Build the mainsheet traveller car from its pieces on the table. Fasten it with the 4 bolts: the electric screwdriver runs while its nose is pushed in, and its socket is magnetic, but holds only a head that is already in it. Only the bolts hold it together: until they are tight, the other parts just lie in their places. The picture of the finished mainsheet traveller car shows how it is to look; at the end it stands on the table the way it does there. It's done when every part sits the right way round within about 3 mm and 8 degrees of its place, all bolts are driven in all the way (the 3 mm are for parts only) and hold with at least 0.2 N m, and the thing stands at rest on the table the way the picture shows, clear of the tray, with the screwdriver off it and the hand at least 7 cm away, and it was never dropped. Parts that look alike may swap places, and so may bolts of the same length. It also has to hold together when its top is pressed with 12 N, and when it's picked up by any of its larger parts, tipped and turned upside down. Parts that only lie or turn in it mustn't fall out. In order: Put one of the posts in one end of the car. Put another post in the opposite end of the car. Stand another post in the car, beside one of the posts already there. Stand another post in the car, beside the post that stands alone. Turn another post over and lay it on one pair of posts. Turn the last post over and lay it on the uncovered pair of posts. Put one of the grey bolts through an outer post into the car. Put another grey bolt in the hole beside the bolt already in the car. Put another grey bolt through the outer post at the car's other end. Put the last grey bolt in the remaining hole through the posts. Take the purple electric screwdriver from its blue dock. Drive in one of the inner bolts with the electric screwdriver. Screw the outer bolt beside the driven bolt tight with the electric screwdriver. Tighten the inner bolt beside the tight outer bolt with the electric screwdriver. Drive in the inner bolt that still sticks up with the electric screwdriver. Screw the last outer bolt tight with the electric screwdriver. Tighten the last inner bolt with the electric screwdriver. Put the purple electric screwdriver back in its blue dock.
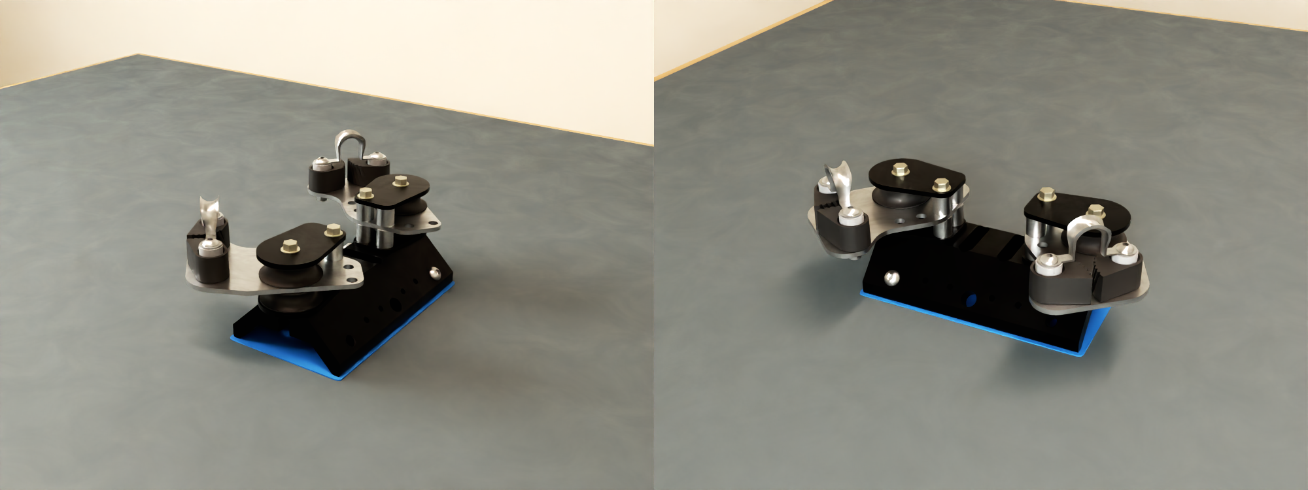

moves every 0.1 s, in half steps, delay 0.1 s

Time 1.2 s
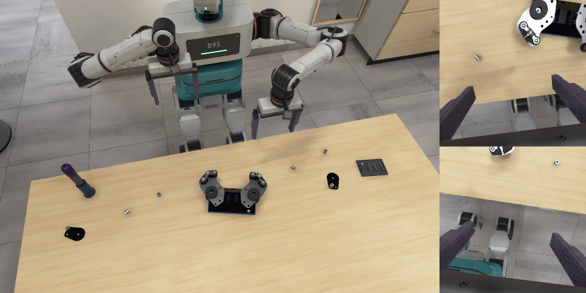C557 R463690424500600500402500480128e396657423 L547711401500600500402500479128e597657456

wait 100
R497500501 L498500499 B502500494
R489500503500504500500 L488500493500504500500 B507500480
R476500507500508500500 L466500483500508500500 B513500463
R463502509500512500500 L452502476500512500500 B519499449
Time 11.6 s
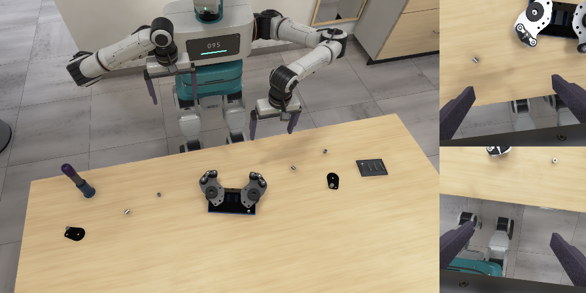C557 R460690424500600500401500483128e393657425 L544711398500600500401500483128e595657451

R464502512500512500500e465498526 L450502479501512498500 B521499442
R475500512501508498500 L463500489500508500500 B521499443
B518499450
R506498497500498500500 L512500502499498502500 B513499464
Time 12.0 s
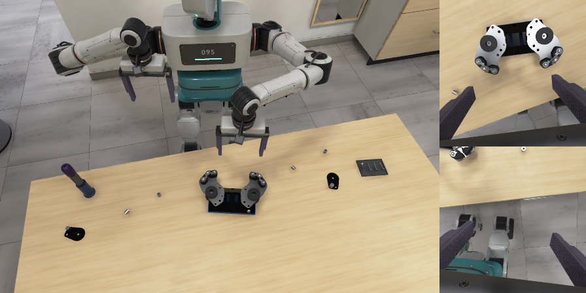C557 R440690424501600500400501508128e374657439 L514711379500600501400500508128e575657422

R521500487501492503500 L534500505500492500500 B506500482
R534500480501488503500 L554498509500488500500 B507500499
R539498478500486500500 L561498513499486502500 B518500510
R533500477500488500500 L552502508499488502500 B534500517
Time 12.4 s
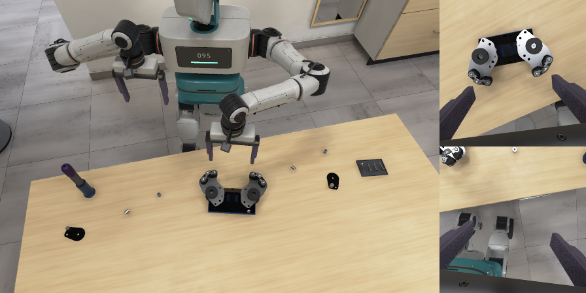C557 R438690421500600500400500509128e374656439 L512711374501600500400500510128e575657413

R523504479500492500500 L535504503501492498500 B546501521
R515504485500494500500 L521502503503494499500 B549501522
R507500495 L511500504 B544501519
R501498503 L501498503500500500500 B531500514
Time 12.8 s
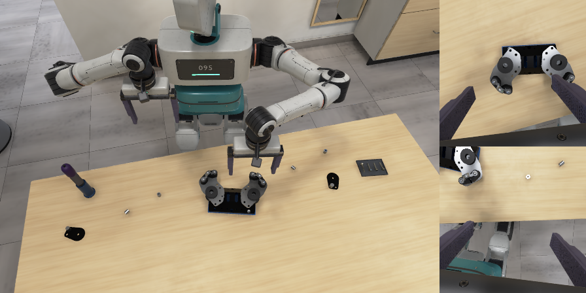C557 R448690397500600500400500496128e382656410 L528711360500600500400500496128e587658404

R492498507500504500500 L489498499498502499500 B514500506
R484498512498506499500 L480498498498504499500
R486498513498504499500 L479496500500506500500
R493498505 L486498497
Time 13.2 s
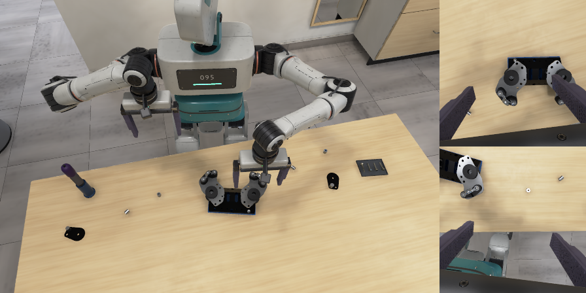C557 R449690388500600500400500496128e383656399 L529711352500600500400500495128e588658397

R498500499
hold
R497500501500502500500 L500500500
R497500501
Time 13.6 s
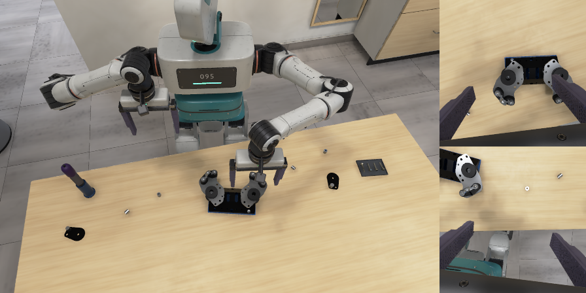C557 R448690389500600500400500496128e382656401 L527711352500600500400500497128e586658397

hold
hold
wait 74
R498506499500504500500 L505502503500498500500
R496514495500508500500e492500507 L513506509500492500500
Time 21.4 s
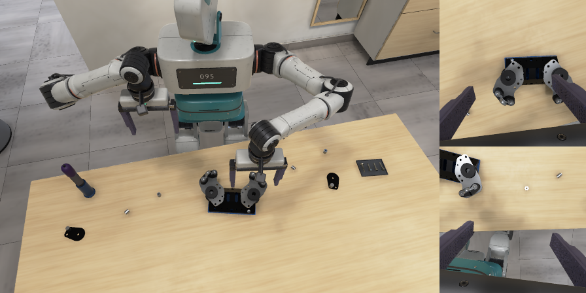C557 R448690389500600500400500497128e382656401 L527711352500600500400500497128e586658397

R494532490500518500479e482496515 L529514523500484500496
R491550484500530500500e476496523 L547522535500476500500
R488568480500538500460e474506522 L563528544500468500481
R485582478500546500460 L572532551502464501500
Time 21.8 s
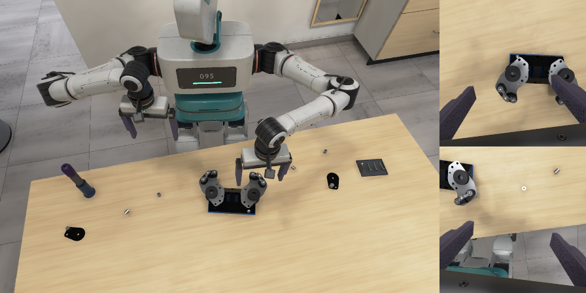C557 R446697387500600500401500512128e378656404 L534714357500600500401500485124e593660401

R483590477500548500460 L576532553503462499486
R482588474498550499473 L575532555503460499500
R481586476498550499460e481532510 L575534555501460498485
R484588480500548500500 L575538555501460498500
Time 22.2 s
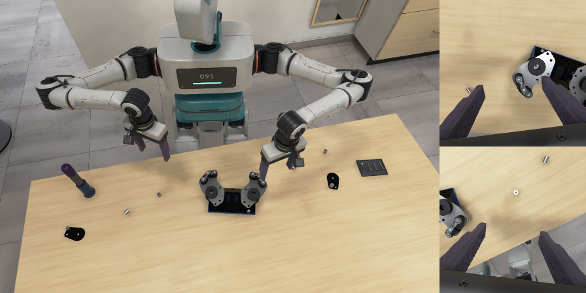C557 R443716381500600501412500547088e373663406 L550721368500600500410500457095e609665414

R485590478500550500462 L575540555502460501486
R485588473497550501500 L574542552502462501500
R485588473497550501500 L574540552501462498486
R484590475498550499500 L572540556501460498500
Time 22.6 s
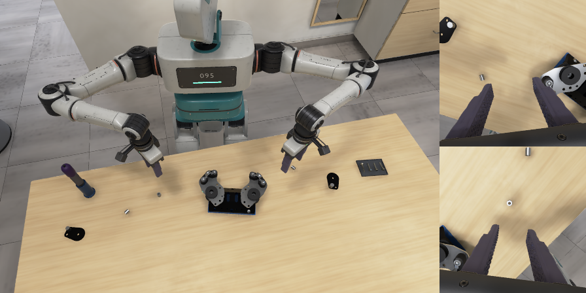C557 R439736376500600501436499577046e371671407 L567730380499600500427499432066e621670433

R483588477500546500500e497530501 L570540555503460499494
R487582479500542500500 L570540552503462499500
R492572482498536499500 L568542551501462498500
R493558487498526499500 L569542554500460500500
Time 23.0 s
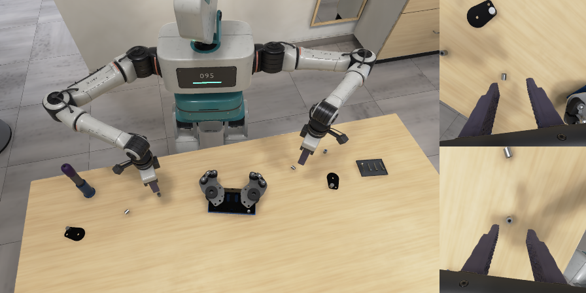C557 R436756371500600501467499594046e371678407 L582739392500600500451500413046e626676453

R497540494497514501500 L572542556500460500500e498524595
R498524499e501506498 L577542556501460498500
R501512503500500500500 L576540553501462498500
L573538554500462500500e482510579
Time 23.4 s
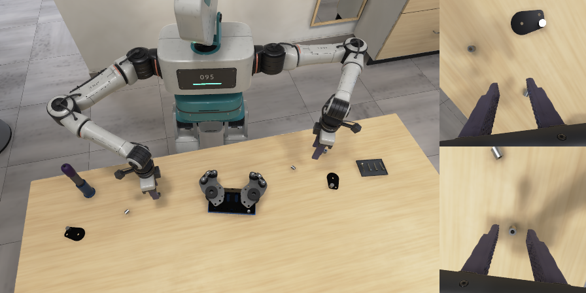C557 R435766370500600500480500598046e371683406 L598749405500600500480500402046e626681475

R500500500 L570542552500462500500
L563544548501464498500
L553544541501470498500e484504541
Re500496500 L541542529501478498500
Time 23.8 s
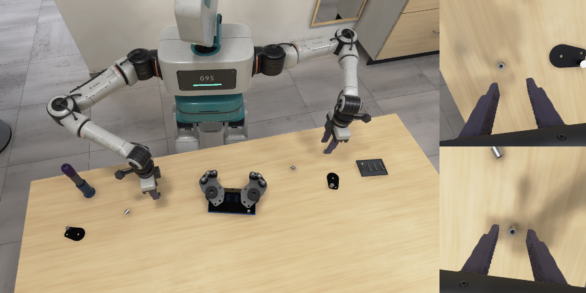C557 R435766370500600500479500598046e371683406 L614758416499600500509501400046e621682490

L525532516500486500500e493504512
L511522506
L502512501
hold
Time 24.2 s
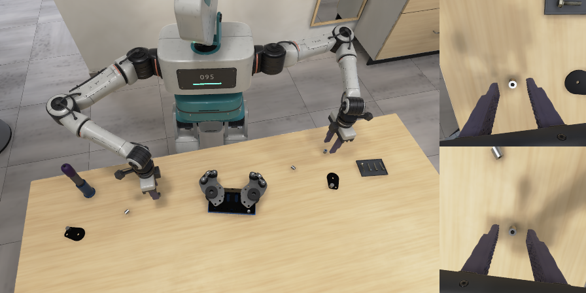C557 R435766370500600500479500598046e371682406 L620766420499600500521501402046e620683494

L500500500
hold
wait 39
R500502500500500500486
R502508501
